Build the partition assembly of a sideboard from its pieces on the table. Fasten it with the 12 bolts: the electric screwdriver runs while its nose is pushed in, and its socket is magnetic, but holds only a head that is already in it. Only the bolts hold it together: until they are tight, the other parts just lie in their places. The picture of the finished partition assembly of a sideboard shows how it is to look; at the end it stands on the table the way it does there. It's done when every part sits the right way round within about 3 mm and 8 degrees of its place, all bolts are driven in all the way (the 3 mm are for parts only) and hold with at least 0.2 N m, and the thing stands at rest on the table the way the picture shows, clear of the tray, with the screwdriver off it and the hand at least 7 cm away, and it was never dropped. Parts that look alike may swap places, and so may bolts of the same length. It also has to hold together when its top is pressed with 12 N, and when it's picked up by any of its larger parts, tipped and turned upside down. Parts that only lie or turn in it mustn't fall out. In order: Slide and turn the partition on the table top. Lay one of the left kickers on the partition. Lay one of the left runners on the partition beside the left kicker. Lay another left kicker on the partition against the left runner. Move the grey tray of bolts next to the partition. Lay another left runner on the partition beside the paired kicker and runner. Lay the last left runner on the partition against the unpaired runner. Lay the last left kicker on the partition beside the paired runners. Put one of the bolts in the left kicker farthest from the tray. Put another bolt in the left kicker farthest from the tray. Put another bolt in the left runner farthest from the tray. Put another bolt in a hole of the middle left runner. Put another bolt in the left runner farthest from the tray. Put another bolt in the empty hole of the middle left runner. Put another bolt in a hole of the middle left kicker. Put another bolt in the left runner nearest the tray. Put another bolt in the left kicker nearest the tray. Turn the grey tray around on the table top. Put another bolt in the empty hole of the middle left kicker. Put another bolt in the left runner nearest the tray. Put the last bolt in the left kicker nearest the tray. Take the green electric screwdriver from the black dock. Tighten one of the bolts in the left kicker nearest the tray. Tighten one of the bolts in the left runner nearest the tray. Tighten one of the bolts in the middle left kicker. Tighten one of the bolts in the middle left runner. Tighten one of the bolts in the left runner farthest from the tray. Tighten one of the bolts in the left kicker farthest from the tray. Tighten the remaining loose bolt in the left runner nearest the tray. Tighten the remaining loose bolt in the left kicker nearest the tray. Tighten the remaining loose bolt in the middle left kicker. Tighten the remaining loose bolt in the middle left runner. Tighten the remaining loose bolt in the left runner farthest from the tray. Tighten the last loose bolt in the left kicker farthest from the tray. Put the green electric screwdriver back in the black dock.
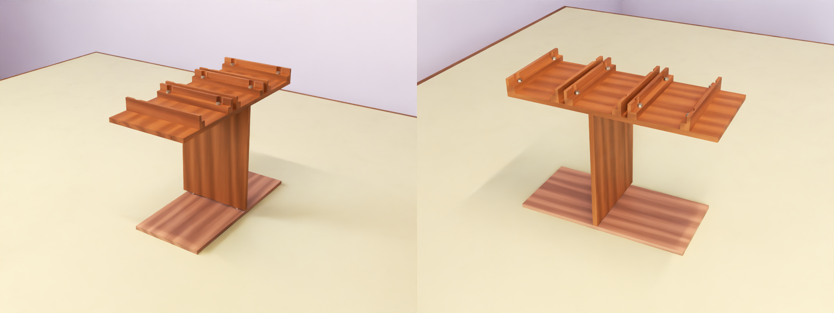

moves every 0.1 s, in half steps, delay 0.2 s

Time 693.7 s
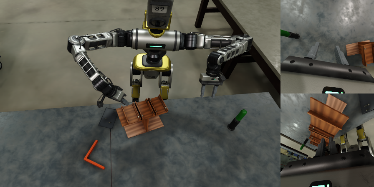C553 R486720403555583506427545552013e420665458 L599710406498591458400500505050e656670474

R455540541446442483500
R466558531442444485500
R474574525441444488500
R480584518439446489500
R483590517435446488500
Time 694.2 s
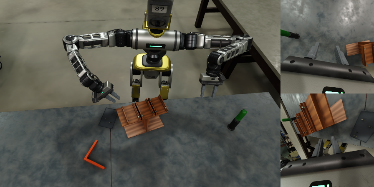C553 R473731414566575497426564479026e406679479 L599710406498591458400500505050e656670474

R485590516434448491500
R483588517435452493500
R483588515436456495500e500522504
R482592513437458497500
R482586513446464497500
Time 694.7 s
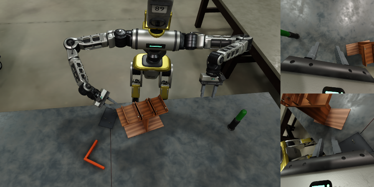C553 R469755419576565489457537418026e403689486 L599710406498591458400500505050e656670474

R484574512457474498500
R488556508471484498500
R492536506485492500500
R495518504
hold
